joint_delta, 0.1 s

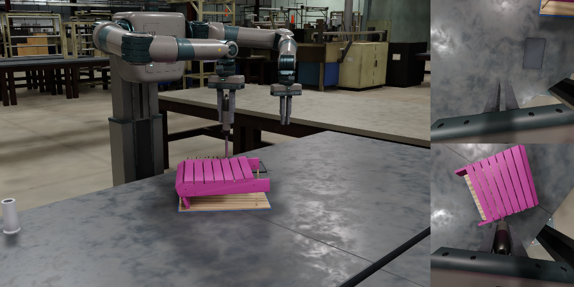R joints 85 20 -92 105 85 -88 -28, 551 -22 252, 0 0 -100, -92 -38 0, 30. L joints 82 65 -100 116 79 -76 24, 505 379 180, 0 0 -100, -48 -88 0, 12. Torso joints 806. Base. Camera 1766 -1172 582, -72 65 -24, 67 74 -1

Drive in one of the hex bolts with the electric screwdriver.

R500501500502498501501470 B500500500
